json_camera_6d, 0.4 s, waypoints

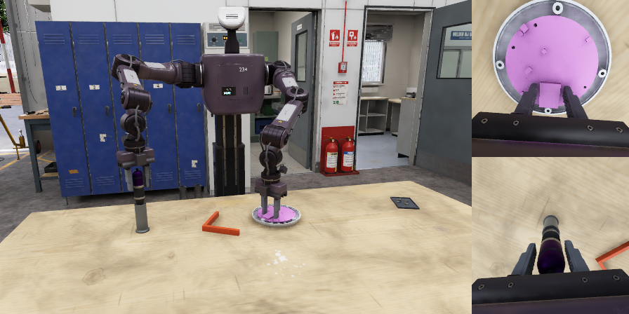R -327 94 1089, 1 97 24, 75 -17 64, 46. L 125 203 1179, 2 97 24, 72 16 -67, 42. Base. Camera 1273, -2 -97 -24
{"right": {"position": [-0.327, 0.094, 1.089], "rotation": [-0.660, -0.168, 0.732, 0.751, -0.166, 0.639], "gripper": 0.046}, "left": {"position": [0.125, 0.203, 1.179], "rotation": [0.689, -0.187, 0.701, 0.725, 0.156, -0.671], "gripper": 0.042}, "base": [0.000, 0.000, 0.000]}

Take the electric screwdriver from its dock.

{"right": {"position": [-0.327, 0.097, 1.091], "rotation": [-0.660, -0.168, 0.732, 0.751, -0.166, 0.639], "gripper": 0.006}, "left": {"position": [0.125, 0.203, 1.179], "rotation": [0.689, -0.187, 0.700, 0.725, 0.158, -0.671], "gripper": 0.042}, "base": [0.000, 0.000, 0.000]}
